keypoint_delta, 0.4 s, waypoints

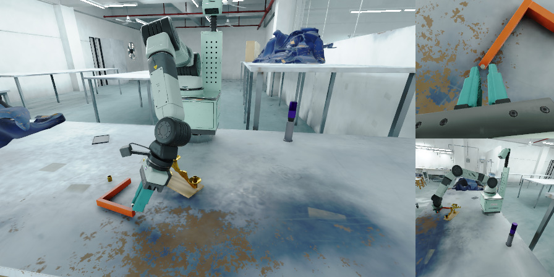R -191 368 449, -46 87 -19, -39 0 92, 15. Camera 401, 0 36 93, 100 0 0

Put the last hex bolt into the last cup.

R446472477603531543603531543
